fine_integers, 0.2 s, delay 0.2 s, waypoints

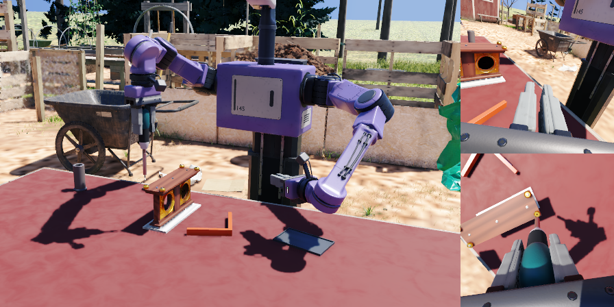R 636 -121 306, 0 0 -100, 98 -18 0, 35. L 456 217 161, -51 -85 -10, -86 51 0, 11. Base. Camera 1642 650 593, -86 -43 -27, -45 89 2
63552,-12123,30564,24128,20108,-10,3463,45568,21654,16105,8546,-15042,7725,1067,0,0,0

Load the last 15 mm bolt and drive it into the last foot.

63608,-11907,30004,24134,20114,18,2480,45572,21650,16173,8536,-15005,7750,1067,0,-2,1
